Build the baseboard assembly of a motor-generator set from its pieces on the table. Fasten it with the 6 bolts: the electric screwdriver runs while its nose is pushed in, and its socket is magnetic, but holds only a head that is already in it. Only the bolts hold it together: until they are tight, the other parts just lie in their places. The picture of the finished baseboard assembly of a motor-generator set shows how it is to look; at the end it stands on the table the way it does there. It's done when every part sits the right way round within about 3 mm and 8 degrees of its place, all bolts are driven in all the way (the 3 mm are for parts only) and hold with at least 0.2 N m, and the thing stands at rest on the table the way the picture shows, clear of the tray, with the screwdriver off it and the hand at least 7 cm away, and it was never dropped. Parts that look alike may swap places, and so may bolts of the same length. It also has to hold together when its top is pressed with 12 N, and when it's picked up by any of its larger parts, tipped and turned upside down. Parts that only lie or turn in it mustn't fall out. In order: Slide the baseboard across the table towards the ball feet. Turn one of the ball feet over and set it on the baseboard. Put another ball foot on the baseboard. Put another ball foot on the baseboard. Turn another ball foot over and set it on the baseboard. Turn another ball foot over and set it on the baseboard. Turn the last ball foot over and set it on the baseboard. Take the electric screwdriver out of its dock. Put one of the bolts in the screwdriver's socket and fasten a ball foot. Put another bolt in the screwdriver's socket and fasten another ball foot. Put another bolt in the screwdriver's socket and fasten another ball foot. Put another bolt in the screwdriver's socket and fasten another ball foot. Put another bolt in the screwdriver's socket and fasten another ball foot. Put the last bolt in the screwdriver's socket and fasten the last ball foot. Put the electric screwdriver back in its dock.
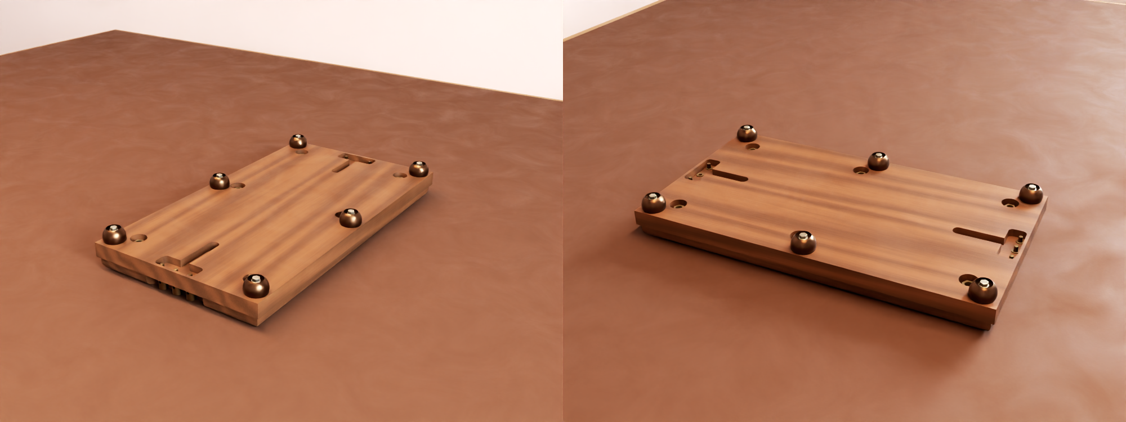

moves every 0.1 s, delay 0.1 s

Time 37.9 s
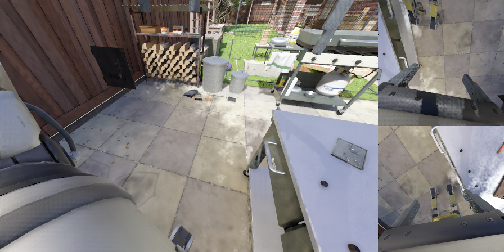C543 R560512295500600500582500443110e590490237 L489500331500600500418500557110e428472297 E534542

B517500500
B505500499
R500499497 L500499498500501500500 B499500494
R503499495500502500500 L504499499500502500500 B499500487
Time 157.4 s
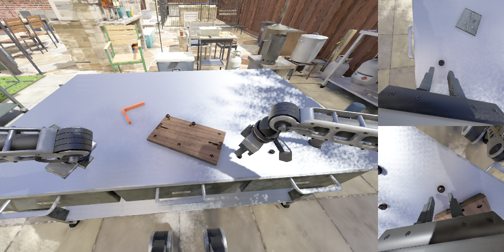C546 R549606320482597519427500432033e618541270 L400599304438577517527500596033e376526263 E498545

R500503499
R500503499
R500503499
R499504499
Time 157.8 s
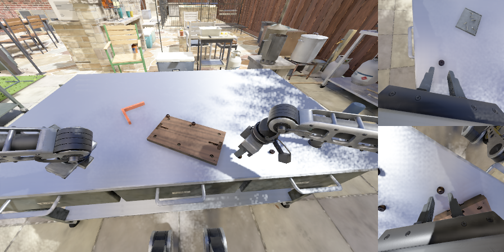C545 R548607319482597519427500432033e618541270 L400599304438577517527500596033e376526263 E498545

R499505499
R500505499
R500505499
R500505499
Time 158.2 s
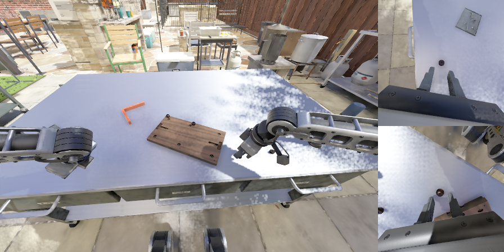C545 R548609319483597519427500432033e617542270 L400599304438577517527500596033e376526263 E498545

R500505500
R500505500
R500504500
R500503500
